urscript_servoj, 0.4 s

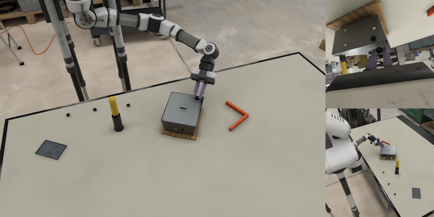R joints -93 73 85 67 54 69 78, 710 413 113, 62 -53 -57, 65 76 0, 17. Torso joints 646. Base. Camera 1526 21 954, -67 18 -72, 30 95 -4
servoj([-1.6146, 1.2754, 1.4865, 1.1769, 0.9499, 1.2091, 1.3535])
rq_move(216)
set_torso([0.646])
set_base([0.000, 0.000, 0.0000])

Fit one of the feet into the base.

servoj([-1.6190, 1.2701, 1.4896, 1.1798, 0.9545, 1.2003, 1.3519])
rq_move(186)
set_base([0.000, 0.000, 0.0001])
